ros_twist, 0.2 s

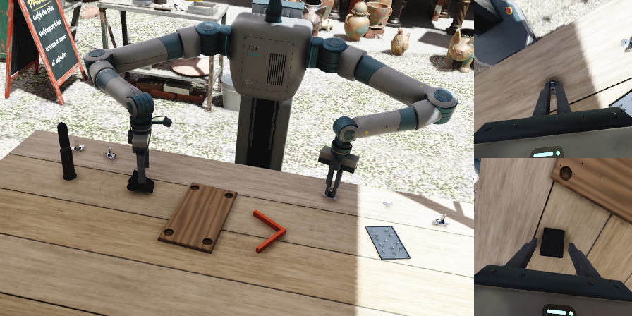R 554 -341 70, 0 0 -100, 97 24 0, 82. L 416 313 25, 0 0 -100, 31 95 0, 13. Base. Camera 1760 149 982, -83 -12 -54, -19 98 8

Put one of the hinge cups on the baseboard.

right_twist: {linear: {x: 0.000, y: 0.000, z: 0.000}, angular: {x: 0.00, y: 0.00, z: 0.00}}
right_gripper: {position: 0.082}
left_twist: {linear: {x: 0.001, y: 0.002, z: 0.010}, angular: {x: 0.00, y: 0.00, z: 0.00}}
left_gripper: {position: 0.000}
cmd_vel: {linear: {x: 0.000, y: 0.000}, angular: {z: 0.00}}
